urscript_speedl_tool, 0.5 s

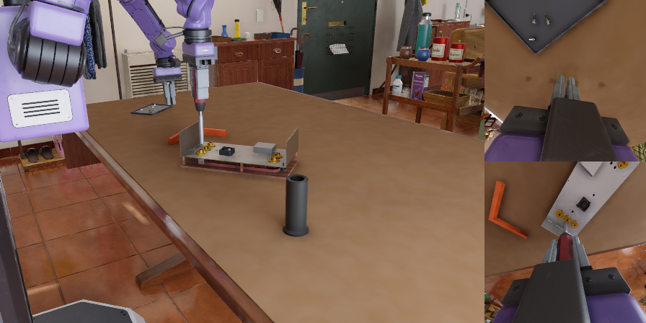R -110 217 1074, -1 100 0, 44 0 -90, 28. L -268 344 1557, 8 98 -17, 91 0 41, 8. Base. Camera 1155, -1 35 94, 100 2 0

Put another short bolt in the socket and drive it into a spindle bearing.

speedl(in_tool([0.000, 0.000, 0.000, 0.00, 0.00, 0.00]), a=5) # right
rq_move(255) # right
speedl(in_tool([0.145, -0.095, 0.003, 0.00, 0.30, -0.06]), a=5) # left
rq_move(231) # left
set_base([0.000, 0.000, 0.000])
